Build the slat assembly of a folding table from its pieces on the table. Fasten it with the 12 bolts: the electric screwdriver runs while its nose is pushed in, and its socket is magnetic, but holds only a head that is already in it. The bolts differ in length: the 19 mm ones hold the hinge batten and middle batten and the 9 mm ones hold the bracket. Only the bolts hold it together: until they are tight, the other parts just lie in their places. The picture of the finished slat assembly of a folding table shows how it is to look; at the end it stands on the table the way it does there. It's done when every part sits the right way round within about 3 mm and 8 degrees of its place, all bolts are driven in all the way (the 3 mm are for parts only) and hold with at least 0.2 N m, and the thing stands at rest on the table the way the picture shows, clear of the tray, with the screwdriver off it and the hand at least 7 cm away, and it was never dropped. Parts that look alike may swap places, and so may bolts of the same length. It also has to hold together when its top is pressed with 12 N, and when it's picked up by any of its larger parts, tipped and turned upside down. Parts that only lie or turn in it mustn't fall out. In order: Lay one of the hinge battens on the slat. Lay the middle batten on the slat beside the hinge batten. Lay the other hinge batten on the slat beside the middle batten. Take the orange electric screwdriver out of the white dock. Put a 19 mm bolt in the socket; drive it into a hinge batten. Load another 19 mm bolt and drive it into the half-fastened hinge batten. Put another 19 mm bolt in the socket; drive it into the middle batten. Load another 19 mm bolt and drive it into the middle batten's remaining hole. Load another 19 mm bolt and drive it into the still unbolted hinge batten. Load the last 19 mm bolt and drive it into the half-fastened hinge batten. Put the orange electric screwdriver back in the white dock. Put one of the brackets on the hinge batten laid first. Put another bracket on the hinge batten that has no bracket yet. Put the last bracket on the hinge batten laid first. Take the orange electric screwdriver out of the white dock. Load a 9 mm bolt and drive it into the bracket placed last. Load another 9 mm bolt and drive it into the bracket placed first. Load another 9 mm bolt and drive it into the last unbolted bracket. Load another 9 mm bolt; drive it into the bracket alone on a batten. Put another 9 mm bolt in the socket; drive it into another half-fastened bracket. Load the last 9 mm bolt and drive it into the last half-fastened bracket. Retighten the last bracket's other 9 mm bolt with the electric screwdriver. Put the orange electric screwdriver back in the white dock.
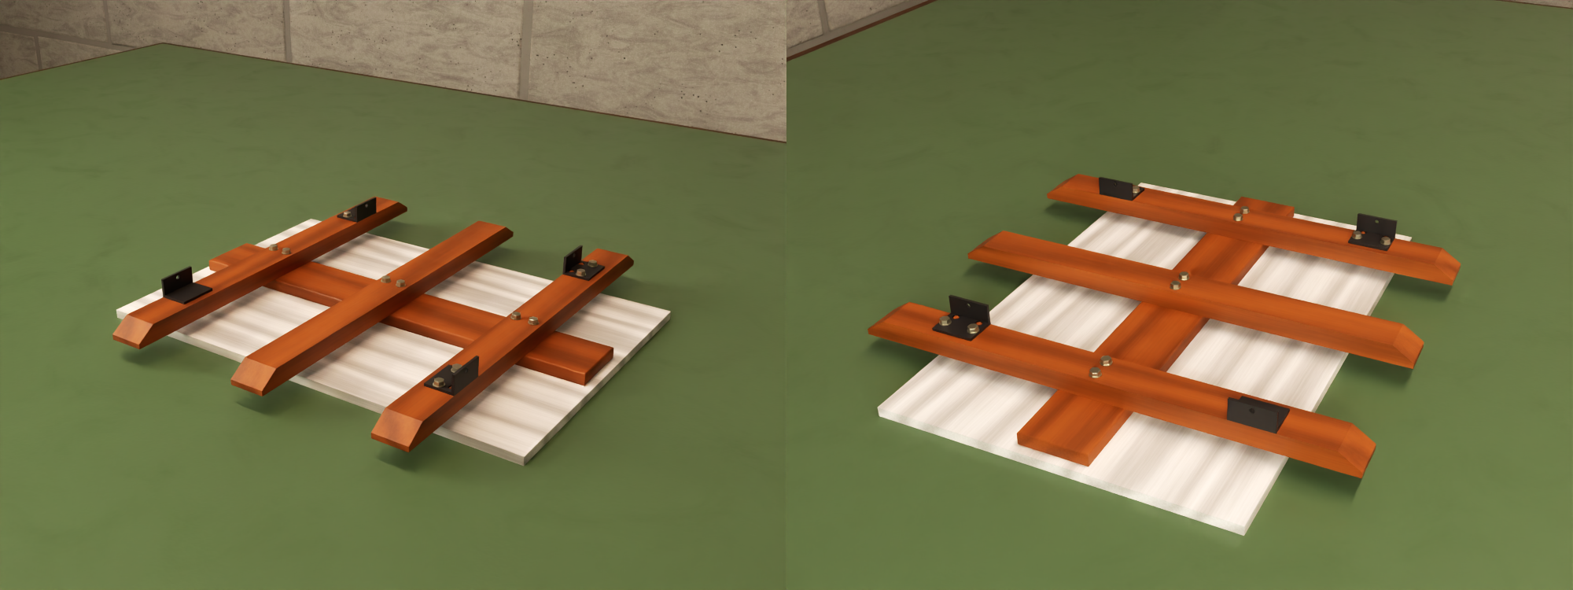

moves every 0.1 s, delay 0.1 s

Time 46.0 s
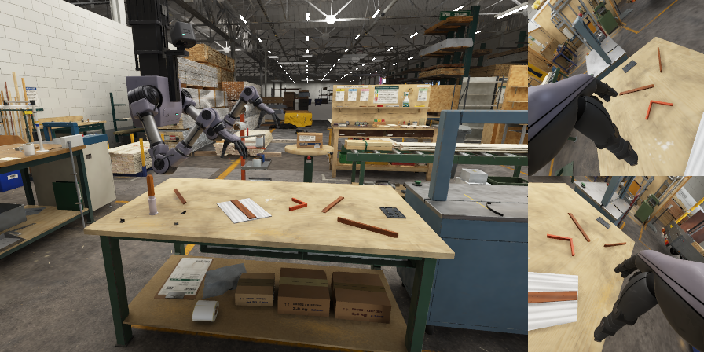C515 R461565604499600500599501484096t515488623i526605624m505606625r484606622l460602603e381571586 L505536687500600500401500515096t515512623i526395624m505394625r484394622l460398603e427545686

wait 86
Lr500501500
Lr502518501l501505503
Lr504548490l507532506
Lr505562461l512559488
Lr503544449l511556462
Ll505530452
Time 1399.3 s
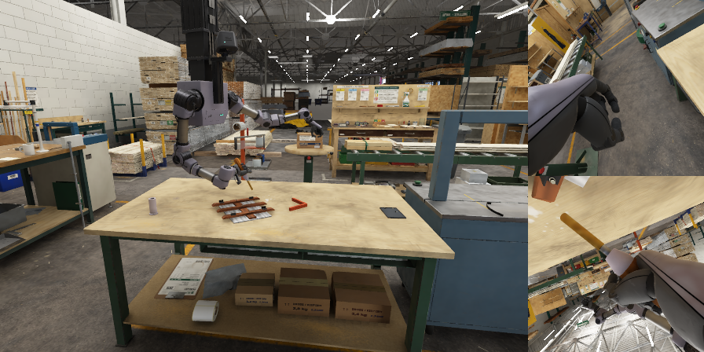C515 R481594690583471548471551581000t535562604i521537568m505536569r489531564l475529562e379582679 L605570831500600500401500490001t515465608i522442610m505457574r489460566l473463559e503535810

R524456490497497491500i499510488m502510489r501511488l499511484
R523456490497497490500i499510488m502510489r501511488l499511484 L500500500
R523457488496497490500i499509488m502510489r501511488l499511484
R523457487496497490500i499509488m502510489r501511488l499511484
R523456486497498490500i499509488m502510490r501512488l499511484
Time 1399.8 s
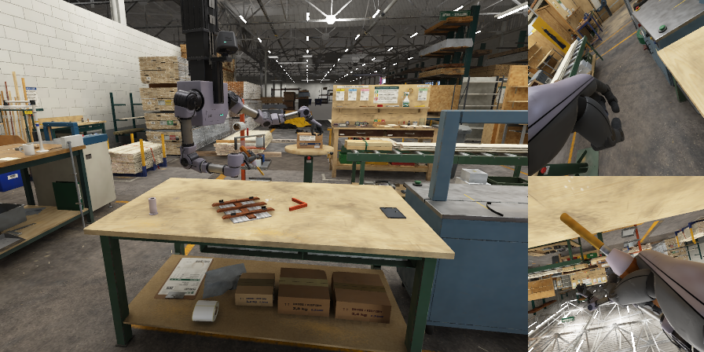C515 R492574686575461554475559577000t535562604i521537568m505536568r489531564l475529562e390584675 L605569831500600500401500490001t515465608i522442610m505457574r489460566l473463559e503534810

R523455486497498490500i499510488m502510490r501512488l499511485
R523455487496497490500i499510488m502510490r501512488l499511485
R523456488496497490500i499509488m502510489r501511488l499511484
R523455488496497490500i499509488m502510489r501511488l500511484
R523454487497498490500i499509488m502510489r501511488l500511484
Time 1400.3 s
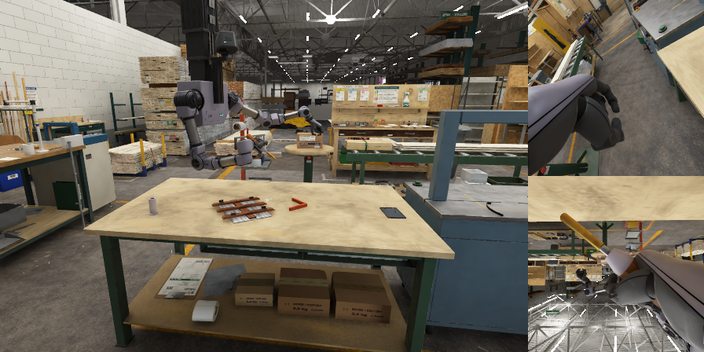C515 R503551679564452560483567572000t535562604i521537568m505536569r489531564l475529562e409583665 L605569831500600500401500490001t515465608i522442610m505457574r489460566l473463559e503534810

R524454486497498491500i499510488m502510490r501512488l499511484
R524454486496498491500i499510488m502510490r501512488l499511484
R524452487496497490500i499509488m502510490r501512488l499511484
R523452488496497490500i499509488m502510489r501511488l499511484
R522453489497498491500i499509488m502510489r501511488l499511484
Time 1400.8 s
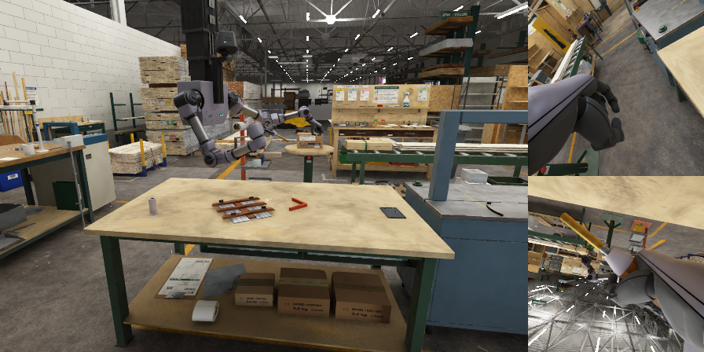C515 R514528673552445566492574567000t535562604i521537568m505536569r489531564l475529562e430575654 L605569831500600500401500490001t515465608i522442610m505457574r489460566l473463559e503534810

R521455489497498491500i499510488m502510489r501511488l499511484
R522455488496498490500i499510488m502510489r501512488l499511485
R524454488496498490500i499509488m502510490r501512488l499511485
R523457489497498491500i499509488m502510490r501511488l500511484
R519464491497498493500i499509488m502510490r501511488l500511484
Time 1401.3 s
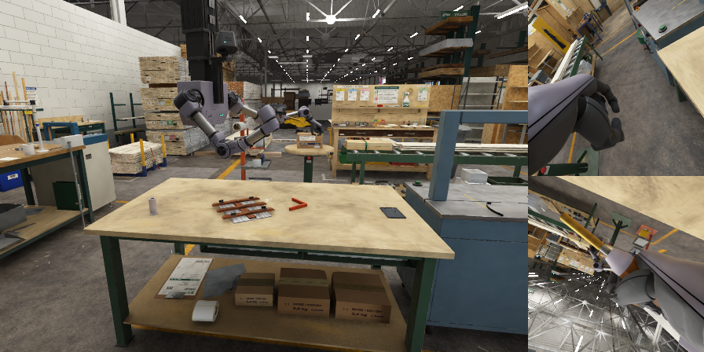C515 R525504667538441571503578563000t535562604i521537568m505536568r489531564l475529562e448560643 L605569831500600500401500490001t515465608i522442610m505457574r489460566l473463559e503534810

R513475493498499495500i499510488m502510489r501511488l500511484
R506488496i499510488m502510489r501512488l500511484
Ri499510488m502510489r501512488l500511484
Ri499509488m502510489r501512488l500511484
Ri499509488m502510490r501512488l500511484
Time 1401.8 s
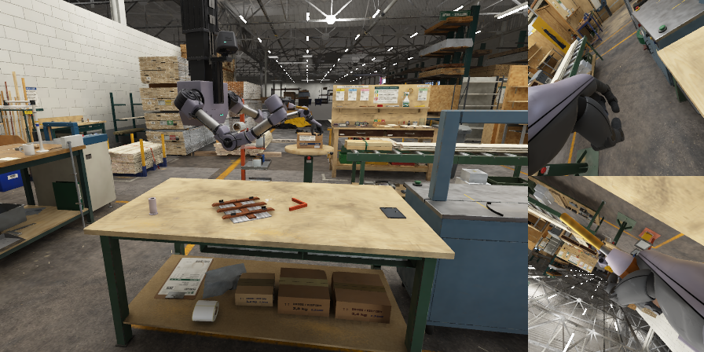C515 R531494664532440573508579561000t535562604i521537568m505536568r489531564l475529562e456551639 L605569831500600500401500490001t515465608i522442610m505457574r489460566l473463559e503534810

R501499500i499510488m502510490r501512488l500511485
Ri499510488m502510490r501512488l500511485 B502500497
R500499501499500500500i499509488m502510489r501511488l500511484 B509501488
Ri499509488m502510489r501511488l500511484 B519501474
Ri499509488m502510489r501511488l500511484 B528501461
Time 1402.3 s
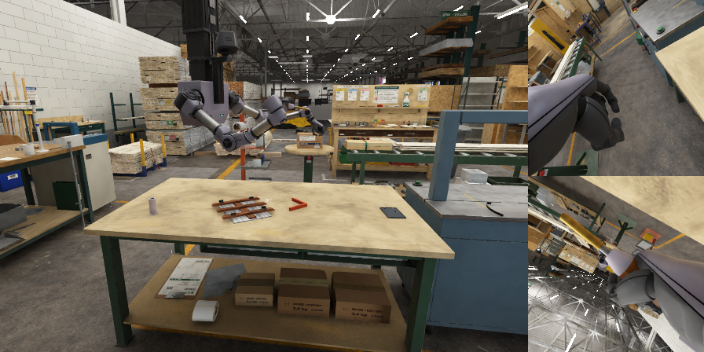C515 R531494662534440573509579561000t535562604i521537568m505536569r489531564l475529562e456551638 L609569827499600500400499492001t515465608i522442610m505457574r489460566l473463559e506534809

R502498498i499510488m502510489r501512488l500511484 B537501449
Ri499510488m502510490r501512488l500511484 B544501440
Ri499510488m502510490r501512488l500511484 B550501431
Ri499510488m502510490r501512488l500511484 B554500425
Ri499509488m502510489r501511488l500511484 B557500421
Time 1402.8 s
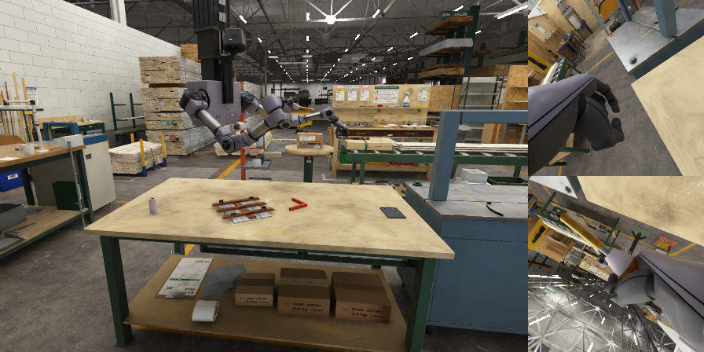C515 R536494627548440564521579558000t535562604i521537568m505536569r489531564l475529562e458551622 L647568773500600500401500512001t515465608i522442610m505457574r489460566l473463559e538534780

Ri499509488m502510489r501511488l500511484 B559500419
Ri499510488m502510489r501512488l500511484 B558500420
Ri499510488m502510490r501512488l500511485 B556500422
Ri499510488m502510490r501512488l500511485 B553500425
Ri499510488m502510489r501511488l500511484 B548501433
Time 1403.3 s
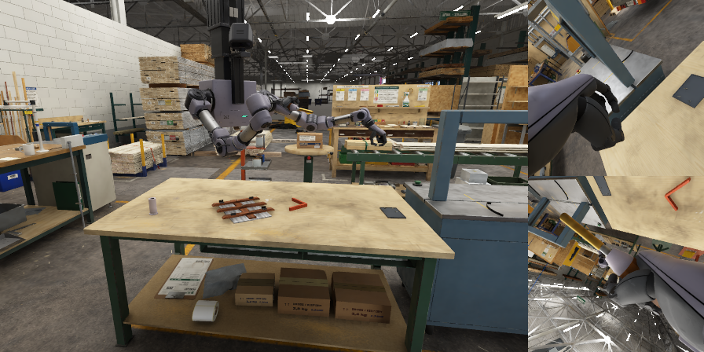C515 R531494580564440549536579549000t535562604i521537568m505536569r489531564l475529562e454551597 L678569689499600501408499540001t515465608i522442610m505457574r489460566l473463559e576534726

Ri499509488m502510489r501511488l500511484 B541501443
Ri499509488m502510489r501511488l500511484 B534501453
Ri499510488m502510490r501512488l500511484 B525501465
Ri499510488m502510490r501512488l500511484 B515501479
Ri499510488m502510489r501512488l500511485
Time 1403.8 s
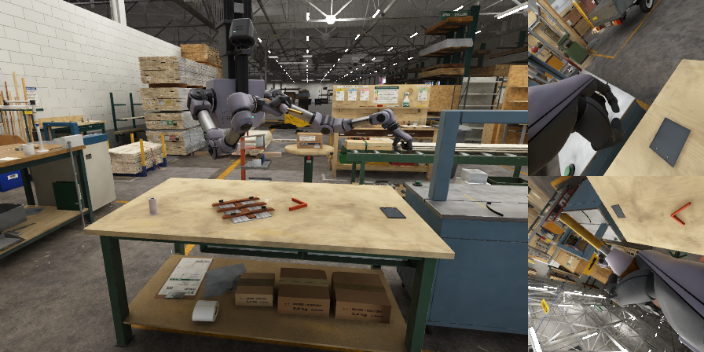C515 R521494552571440537545579542000t535562604i521537568m505536569r489531564l475529562e448551581 L685568633500600501416499555001t515465608i522442610m505457574r489460566l473463559e592534684

Ri499510488m502510489r501511488l500511485
Ri499510488m502510489r501511488l500511484
Ri499509488m502510489r501511488l500511484
Ri499510488m502510489r501512488l500511484
Ri499510488m502510490r501512488l500511484
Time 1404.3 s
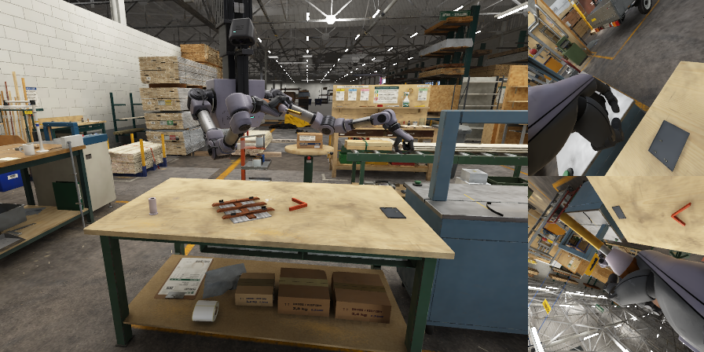C515 R521494552571440536545579542000t535562604i521537568m505536568r489531564l475529562e447551580 L685569633500600501417500555001t515465608i522442610m505457574r489460566l473463559e593534681

Ri499510488m502510490r501512488l500511484
Ri499510488m502510490r501511488l500511484
Ri499510488m502510489r501511488l500511484
Ri499510488m502510489r501512488l500511484
Ri499510488m502510489r501512488l500511485
Ri499510488m502510489r501512488l500511485
R500502500i499510488m502510490r501511488l500511484 L500503500
R500507500i499510488m502510490r501511488l500511484e500508500 L500508500e500508500
R500513500i499510488m502510489r501511488l500511484e500514500 L500514500e500515500
R500517500i499510488m502510489r501512488l500511484e501519499 L500518500e500520500
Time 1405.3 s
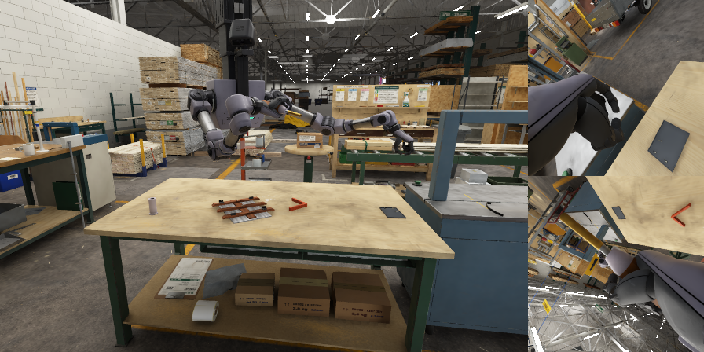C515 R521496551571440536545579542000t535562604i521537568m505536569r489531564l475529562e447552580 L685571632500600501417500555001t515465608i522442610m505457574r489460566l473463559e593535681

R500520500i499510488m502510489r501512488l500511484e500521499 L500520500e500522500
R501525500i499510488m502510489r501512488l500511484e500526500 L500526499e500526500
R501530500i499510488m502510490r501512488l500511485e500530500 L500531500e500531500
R500533500i499510488m502510490r501512488l500511485e500534499 L500534500e500535500
R500536500i499510488m502510490r501511488l500511484e501538498 L500536500e501539500
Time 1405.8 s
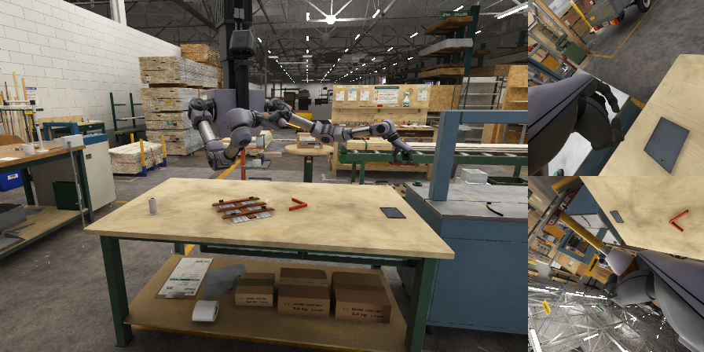C515 R521509551571440536545579542000t535562604i521537568m505536569r489532564l475529562e447564580 L685584632500600501417500555001t515465608i522442610m505457574r489460566l473463559e593547681

R500537500i499509488m502510489r501511488l500511484e502542496 L500538499e501544500
R501537500i499510488m502510489r501511488l500511484e503545494 L500539500e502548500
R501538499i499510488m502510489r501512488l500511484e504548492 L501539500e504551500
R500538499i499510488m502510489r501512488l500511484e505551490 L501538500e505555500
R500537500i499510488m502510489r501512488l500511484e506554488 L501536500e506558500
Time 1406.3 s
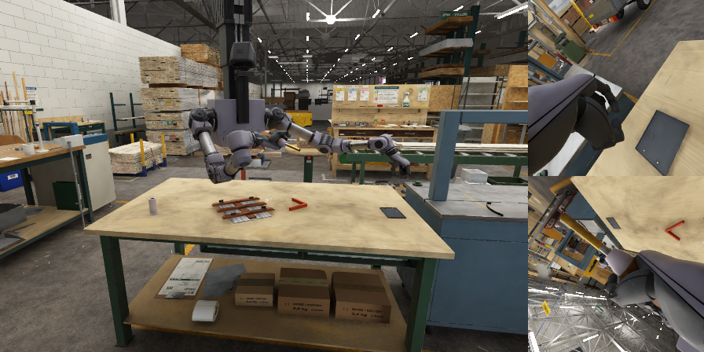C515 R521531551571440536545579542000t535562604i521537568m505536568r489531564l475529562e446584583 L685606632501600500417501555001t515465608i522442610m505457574r489460566l473463559e591566681

R500535500i499510488m502510490r501512488l500511485e507556486 L501536500e507561500
R501532500i499510488m502510490r501512488l500511485e508556483 L501534500e508562500
R501530499i499510488m502510490r501511488l500511484e509556481 L502531499e509562500
R501527499i499510488m502510489r501511488l500511484e510556480 L502527499e510562500
R501523500i499510488m502510489r501511488l500511484e510553479 L502523499e510559501
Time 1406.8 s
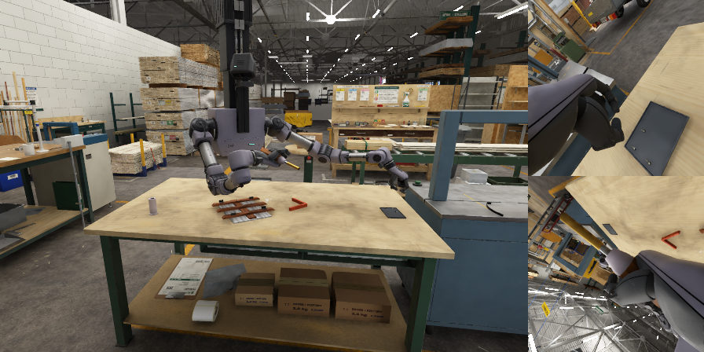C515 R521548552571440536545579542000t535562604i521537568m505536569r489531564l475529562e445598585 L684623632501600500416501555001t515465608i522442610m505457574r489460566l473463559e590580681

R500518500i499510488m502510489r501512488l500511484e510549479 L502518500e511555501
R501514500i499510488m502510489r501512488l500511484e510544479 L502514500e511550501
R501508499i499510488m502510489r501512488l500511484e510537480 L502508500e510543500
R501503499i499510488m502510490r501512488l500511484e509530481 Le509535500
Ri499510488m502510490r501512488l500511485e508522484 Le508528499
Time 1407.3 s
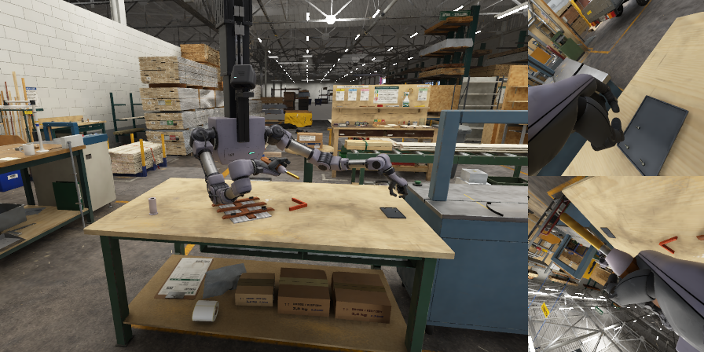C515 R521555552571440536545579542000t535562604i521537568m505536568r489531564l475529562e445607584 L685630632501600500416501555001t515465608i522442610m505457574r489460566l473463559e591588681

Ri499510488m502510490r501512488l500511485e506516487 Le506521499
Ri499510488m502510489r501511488l500511484e504511491 Le504514499
Ri499509488m502510489r501511488l500511484
Ri499510488m502510489r501511488l500511484
Ri499510488m502510489r501512488l500511484
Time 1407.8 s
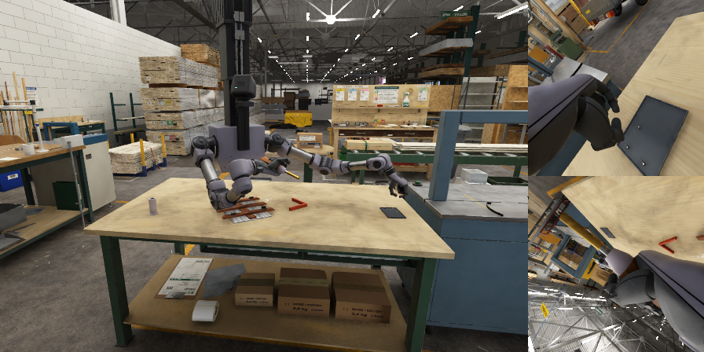C515 R521554551571440536545579542000t535562604i521537568m505536568r489531564l475529562e447612580 L685629632500600500417500555001t515465608i522442610m505457574r489460566l473463559e593596681

Ri499510488m502510489r501512488l500511484
Ri499510488m502510489r501512488l500511484
Ri499510488m502510490r501512488l500511485
Ri499510488m502510490r501512488l500511485
Ri499510488m502510490r501511488l500511484
Ri499510488m502510489r501511488l500511484
Ri499510488m502510489r501511488l500511484
Ri499510488m502510489r501512488l500511484
Ri499510488m502510489r501512488l500511484
Ri499510488m502510489r501512488l500511484
Ri499510488m502510490r501512488l500511484
Ri499510488m502510490r501512488l500511485
Ri499510488m502510490r501512488l500511485
Ri499510488m502510489r501511488l500511484
Ri499510488m502510489r501511488l500511484
Ri499510488m502510489r501511488l500511484
Ri499510488m502510489r501512488l500511484
Ri499510488m502510489r501512488l500511484
Ri499510488m502510489r501512488l500511484
Ri499510488m502510490r501512488l500511485
Ri499510488m502510490r501512488l500511485
Ri499510488m502510490r501511488l500511484
Ri499510488m502510489r501511488l500511484
Ri499510488m502510489r501511488l500511484
Ri499510488m502510489r501512488l500511484
Ri499510488m502510489r501512488l500511484
Ri499510488m502510489r501512488l500511484
Ri499510488m502510490r501512488l500511484
Ri499510488m502510490r501512488l500511485
Ri499510488m502510490r501512488l500511485
Ri499510488m502510489r501511488l500511484
Ri499510488m502510489r501511488l500511484
Ri499510488m502510489r501511488l500511484
Ri499510488m502510489r501512488l500511484
Ri499510488m502510489r501512488l500511484
Ri499510488m502510489r501512488l500511484 L500502499
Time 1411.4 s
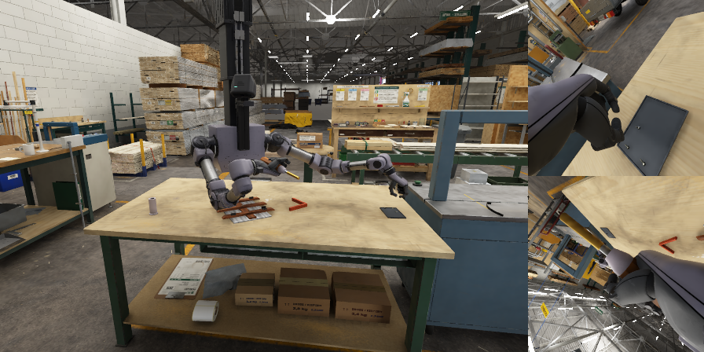C515 R521555551571440536545579542000t535562604i521537568m505536568r489531564l475529562e447612580 L685629632500600500417500555001t515465608i522442610m505457574r489460566l473463559e593595681

Ri499510488m502510490r501512488l500511484 L501513497500499500500
Ri499510488m502510490r501512488l500511485 L502526495500497500500
Ri499510488m502510490r501512488l500511485 L503533494500496500500
Ri499510488m502510489r501511488l500511484 L503532495500497500500
Ri499510488m502510489r501511488l500511484 L503520497500498500500
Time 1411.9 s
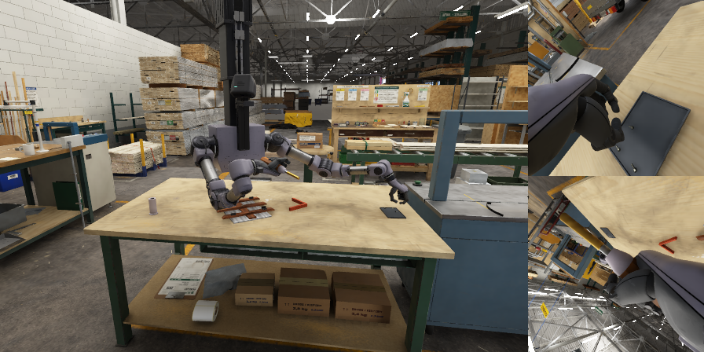C515 R521555551571440536545579542000t535562604i521537568m505536569r489532564l475529562e447612580 L686640631499600500415499552001t515465608i522442610m505457574r489460566l473463559e591598677

Ri499510488m502510489r501511488l500511484
Ri499510488m502510489r501512488l500511484 L501500500
Ri499510488m502510489r501512488l500511484
Ri499510488m502510490r501512488l500511484
Ri499510488m502510490r501512488l500511485
Ri499510488m502510490r501512488l500511485
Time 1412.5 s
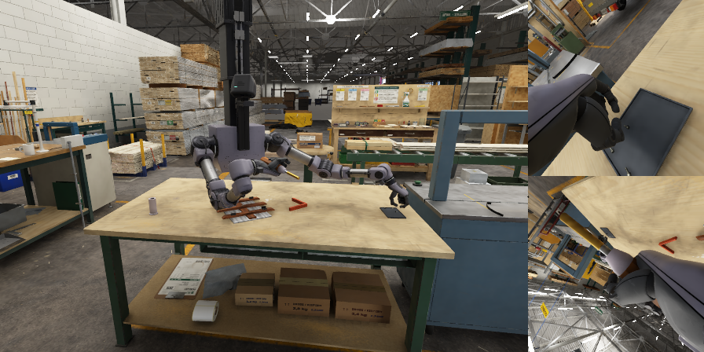C515 R521555551571440536545579542000t535562604i521537568m505536569r489531564l475529562e447612580 L686643630499600500414499551001t515465608i522442610m505457574r489460566l473463559e591598674

Ri499510488m502510489r501511488l500511484
Ri499510488m502510489r501511488l500511484
Ri499510488m502510489r501511488l500511484
Ri499510488m502510489r501512488l500511484
Ri499510488m502510489r501512488l500511484
Ri499510488m502510490r501512488l500511484
Ri499510488m502510490r501512488l500511484
Ri499510488m502510490r501512488l500511484
Ri499510488m502510489r501512488l500511484
Ri499510488m502510489r501512488l500511485
Ri499510488m502510489r501512488l500511485
Ri499510488m502510489r501511488l500511484
Ri499510488m502510489r501511488l500511484
Ri499510488m502510489r501512488l500511484
Ri499510488m502510490r501512488l500511484
Ri499510488m502510490r501512488l500511484
Ri499510488m502510490r501512488l500511484
Ri499510488m502510489r501512488l500511485
Ri499510488m502510489r501512488l500511485
Ri499510488m502510489r501511488l500511484
Ri499510488m502510489r501511488l500511484
Ri499510488m502510489r501512488l500511484
Ri499510488m502510490r501512488l500511484
Ri499510488m502510490r501512488l500511484
Ri499510488m502510490r501512488l500511484
Ri499510488m502510489r501512488l500511484
Ri499510488m502510489r501512488l500511484
Ri499510488m502510489r501512488l500511485
Ri499510488m502510489r501512488l500511485
Ri499510488m502510489r501511488l500511484
Ri499510488m502510490r501511488l500511484
Ri499510488m502510490r501512488l500511484
Ri499510488m502510490r501512488l500511484
Ri499510488m502510489r501512488l500511484
Ri499510488m502510489r501512488l500511484 L499501500500501500500
Ri499510488m502510489r501512488l500511484 L497506501500505498500
Ri499510488m502510489r501512488l500511485 L495511503500510497500
Ri499510488m502510490r501512488l500511485 L494516505500511496500
Ri499510488m502510490r501511488l500511484 L494517505500510497500
Ri499510488m502510489r501511488l500511484 L496515503500506498500
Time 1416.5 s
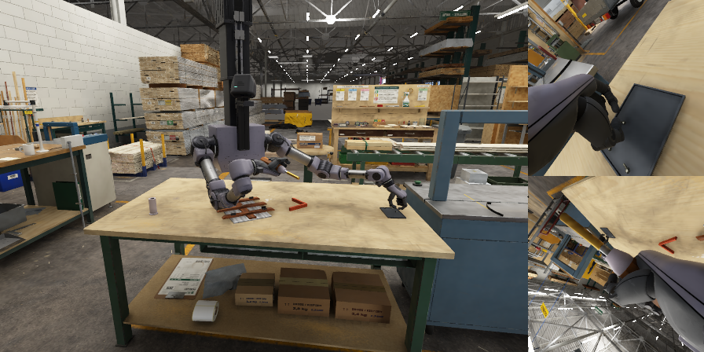C515 R521555551571440536545579542000t535562604i521537568m505536569r489532564l475529562e447612580 L685647631503600501420502560001t515465608i522442610m505457574r489460566l473463559e590601679

Ri499510488m502510489r501511488l500511484 L499510501
Ri499510488m502510489r501512488l500511484 L500506500
Ri499510488m502510489r501512488l500511484
Ri499510488m502510490r501512488l500511484 L500501500
Ri499510488m502510490r501512488l500511485
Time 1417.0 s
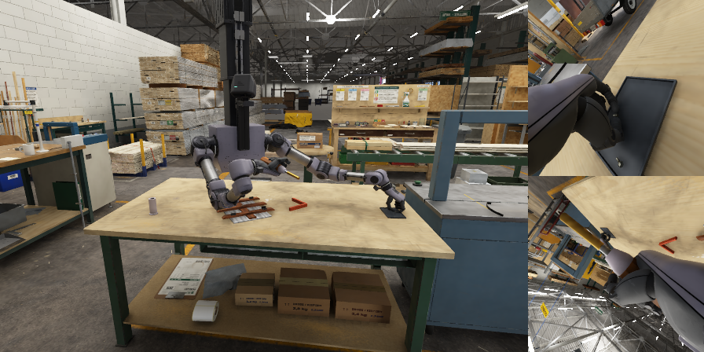C515 R521555551571440536545579542000t535562604i521537568m505536568r489531564l475529562e447612580 L684652632505600501424504564001t515465608i522442610m505457574r489460566l473463559e589603682

Ri499510488m502510490r501512488l500511485 Lt500501501
Ri499510488m502510489r501511488l500511484
Ri499510488m502510489r501511488l500511484
Ri499510488m502510489r501511488l500511484
Ri499510488m502510489r501512488l500511484
Ri499510488m502510489r501512488l500511484
Ri499510488m502510490r501512488l500511484 Lt500502501
Ri499510488m502510490r501512488l500511485
Ri499510488m502510490r501512488l500511485 Lt500501501i500501500
Ri499510488m502510489r501511488l500511484 Lt499500500
Ri499510488m502510489r501511488l500511484 Lt500497499i500504498m500500498r500500498l500500499
Ri499510488m502510489r501512488l500511484 Lm500500497r500500497l500500497
Ri499510488m502510489r501512488l500511484 Lm500500497r500500497
Ri499510488m502510489r501512488l500511484 Lt500498500m500500497r500500497
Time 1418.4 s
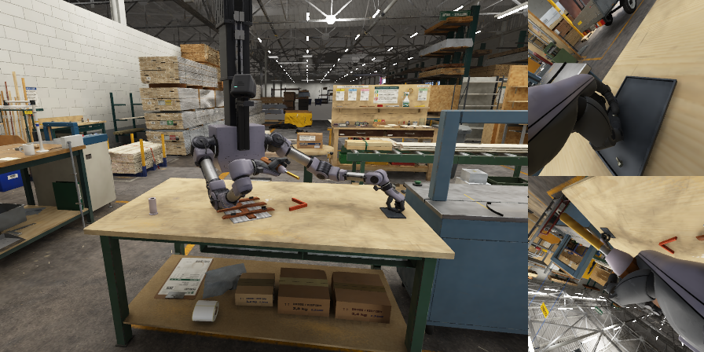C515 R521555551571440536545579542000t535562604i521537568m505536568r489531564l475529562e447612580 L684652632505600501423503564000t516463607i522445608m505456572r489460564l473463558e589603681

Ri499510488m502510490r501512488l500511484 L500501499i500501500m500500497r500500497l500500498
Ri499510488m502510490r501512488l500511484 Lm500500497
Ri499510488m502510490r501512488l500511485 Lt500499500i500501500m500500497r500499498l500499498
Ri499510488m502510489r501512488l500511484 Li500501500
Ri499510488m502510489r501511488l500511484 Lt500499500r500499499l500499499
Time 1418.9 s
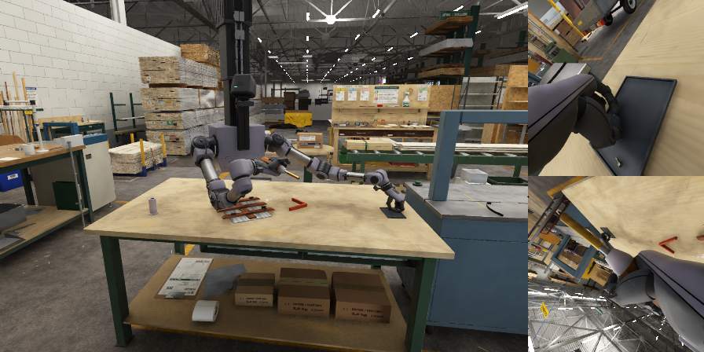C515 R521555551571440536545579542000t535562604i521537568m505536569r489532564l475529562e447612580 L684652632505600501423503564000t515461607i522446608m505456568r489459560l473462555e589603681

Ri499510488m502510489r501511488l500511484 Lt500499500i500501500l500499499
Ri499510488m502510489r501512488l500511484 L500501500
Ri499510488m502510489r501512488l500511484 Lt501499500i500501500
Ri499510488m502510490r501512488l500511485 Lt501499500
Ri499510488m502510490r501512488l500511485 Li500501500
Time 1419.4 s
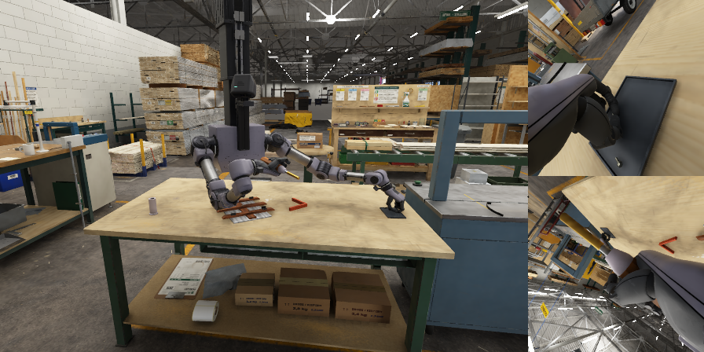C515 R521555551571440536545579542000t535562604i521537568m505536568r489531564l475529562e447612580 L684652632505600501423503564000t516460607i521447608m505456567r488459559l473461554e589603681

Ri499510488m502510490r501512488l500511484 Lt500499500
Ri499510488m502510489r501511488l500511484 L500501499
Ri499510488m502510489r501511488l500511484
Ri499510488m502510489r501512488l500511484 Lt500499500
Ri499510488m502510489r501512488l500511484
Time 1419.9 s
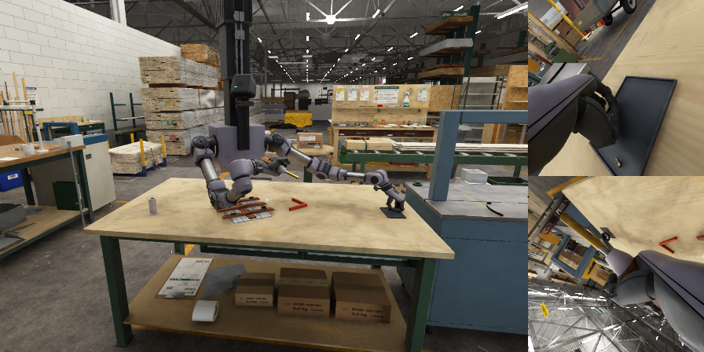C515 R521555551571440536545579542000t535562604i521537568m505536568r489531564l475529562e447612580 L684652632505600501423503564000t516460607i521448608m505456567r488459559l473461554e589603681

Ri499510488m502510489r501512488l500511484
Ri499510488m502510490r501512488l500511485
Ri499510488m502510490r501512488l500511485
Ri499510488m502510490r501511488l500511484
Ri499510488m502510489r501511488l500511484
Ri499510488m502510489r501512488l500511484
Ri499510488m502510489r501512488l500511484 L498501499500496500500
Ri499510488m502510489r501512488l500511484 L496501499500490500500
Ri499510488m502510489r501512488l500511484 L494501498500485500500t500499500i500501500
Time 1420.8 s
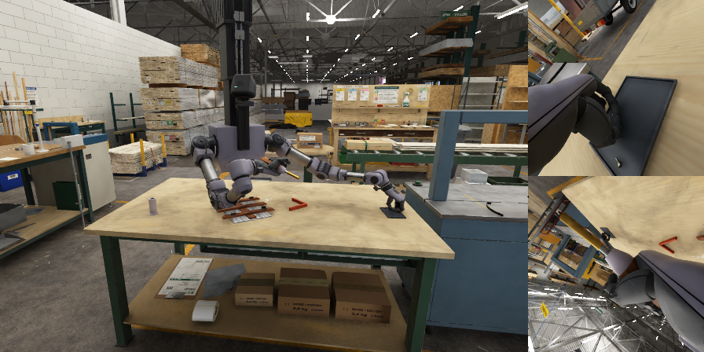C515 R521555551571440536545579542000t535562604i521537568m505536568r489531564l475529562e447612580 L684652632505600501422503563000t516460607i521448608m505456567r488459559l473461554e589603681

Ri499510488m502510490r501512488l500511484 L493501498500483500500
Ri499510488m502510490r501512488l500511485 L493501498500483500500
Ri499510488m502510490r501512488l500511485 L494501497500483500500t500499500
Ri499510488m502510489r501511488l500511484 L494501496500482500500
Ri499510488m502510489r501511488l500511484 L494501496500482500500
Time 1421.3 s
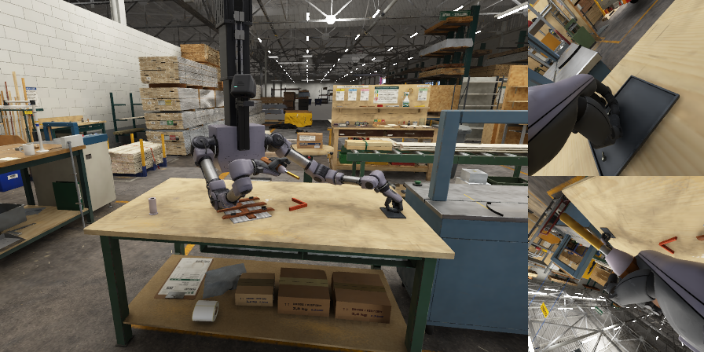C515 R521555551571440536545579542000t535562604i521537568m505536569r489532564l475529562e447612580 L680652631504600502407504536000t515459607i521448608m505456567r488459559l473461554e585609681

Ri499510488m502510489r501511488l500511484 L493501496501483500500
Ri499510488m502510489r501512488l500511484 L494501496501483500500
Ri499510488m502510490r501512488l500511484 L494501495500483500500
Ri499510488m502510490r501512488l500511484 L495501495500482500500
Ri499510488m502510490r501512488l500511484 L495501495501482500500
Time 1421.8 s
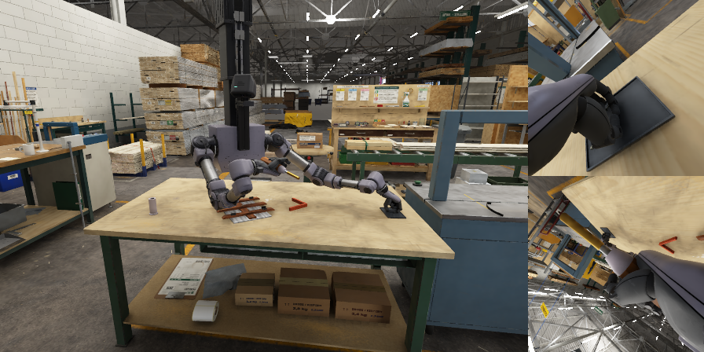C515 R521555551571440536545579542000t535562604i521537568m505536568r489531564l475529562e447612580 L678652629504600503400504509000t515459607i521448608m505456567r488459559l473461554e583611676

Ri499510488m502510489r501512488l500511484 L496501494501483500500
Ri499510488m502510489r501512488l500511484 L496501493500483500500
Ri499510488m502510489r501512488l500511485 L496501493500483501500
Ri499510488m502510489r501512488l500511485 L496501494501483501500
Ri499510488m502510489r501511488l500511484 L497501494501483500500
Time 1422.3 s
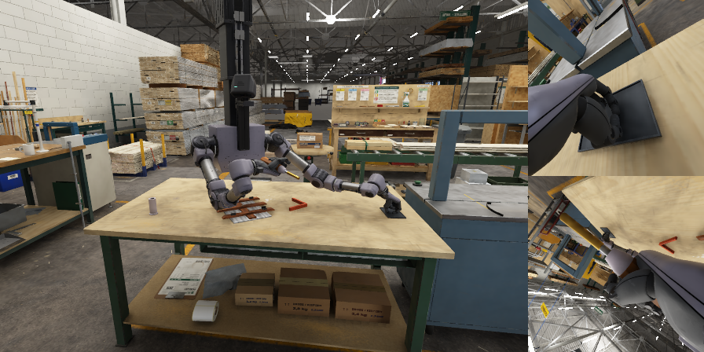C515 R521555551571440536545579542000t535562604i521537568m505536568r489531564l475529562e447612580 L676652627503600504402503478000t515459607i521448608m505456567r488459559l473461554e581610664

Ri499510488m502510489r501511488l500511484 L497501495500487500500
Ri499510488m502510490r501512488l500511484 L498501497
Ri499510488m502510490r501512488l500511484
Ri499510488m502510490r501512488l500511484
Ri499510488m502510489r501512488l500511484
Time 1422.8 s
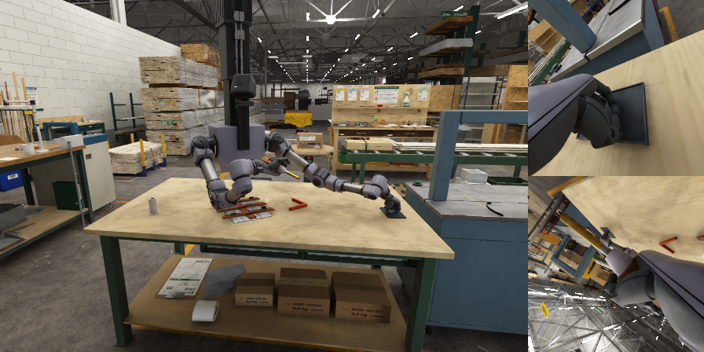C515 R521555551571440536545579542000t535562604i521537568m505536569r489531564l475529562e447612580 L675652625502600504408503462000t515459607i521448608m505456567r488459559l473461554e580607656

Ri499510488m502510489r501512488l500511484
Ri499510488m502510489r501512488l500511485
Ri499510488m502510490r501512488l500511485
Ri499510488m502510490r501511488l500511484
Ri499510488m502510489r501511488l500511484 Lt500501500i500499500m500500502r500500502l500501501
Ri499510488m502510489r501512488l500511484 Lt500504501i500496501m500500505r500501505l500501504
Ri499510488m502510489r501512488l500511484 Lt500506502i500494502m500500506r500501506l500501505
Ri499510488m502510490r501512488l500511484 Lt500506502i500494502m500500505r500501505l500501505
Ri499510488m502510490r501512488l500511484 Lt500506502i500495502m500500503
Ri499510488m502510489r501512488l500511485 L499500500i500496501
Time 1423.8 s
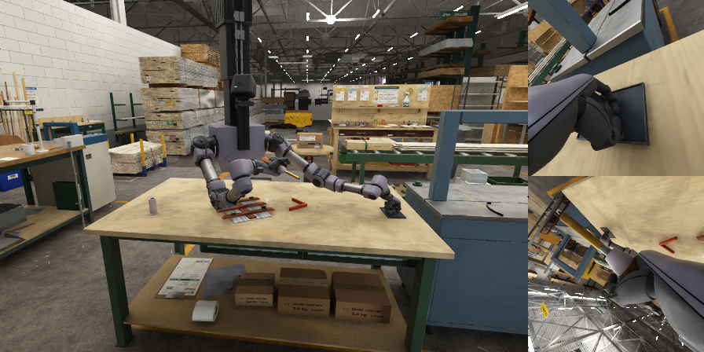C515 R521555551571440536545579542000t535562604i521537568m505536569r489531564l475529562e447612580 L675652625502600504408503462000t515463607i522443609m505457573r489460566l473462559e580607656

Ri499510488m502510489r501512488l500511485 L500495501499502500500t500504502i500496501
Ri499510488m502510489r501511488l500511484 L501489503497507500500
Ri499510488m502510489r501511488l500511484 L503486506494514501500t500500501i500501500
Ri499510488m502510490r501512488l500511484 L504487507491519502500t500499500
Ri499510488m502510490r501512488l500511484 L504489508489523502500t500498499
